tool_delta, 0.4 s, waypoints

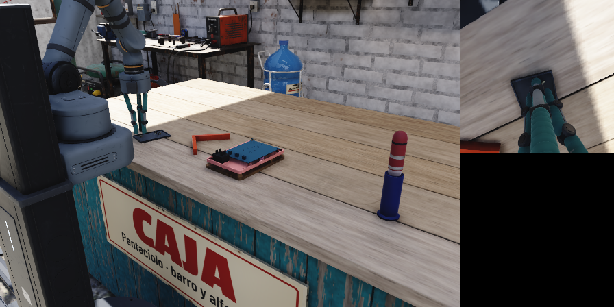R -324 446 1309, 0 100 -1, -88 0 47, 16. Base. Camera 1242, -1 38 92, 100 2 0

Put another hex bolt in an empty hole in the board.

R497497519500499505500 B500500500
